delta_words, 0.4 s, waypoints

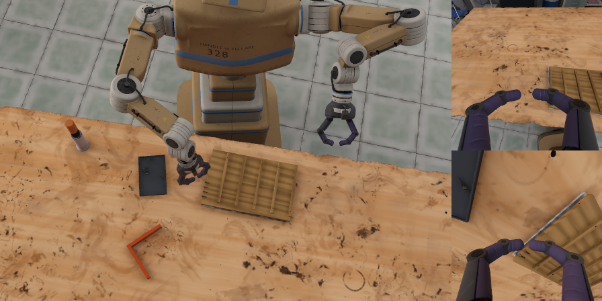R -63 1694 562, 16 98 -9, 86 -10 51, 8, tips 0 -13 130, 0 12 130. L 384 1509 614, -3 67 -74, -100 0 4, 17, tips 0 17 130, 0 -16 130. Base. Camera 1742, 2 93 37, 100 -2 0

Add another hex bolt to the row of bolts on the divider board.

R left 35 down 5 away 5 tipaway 6 cw 37 open 2t500500500i500501500 L left 1 tipaway 0 open 1t500500500i500501500 B500500500
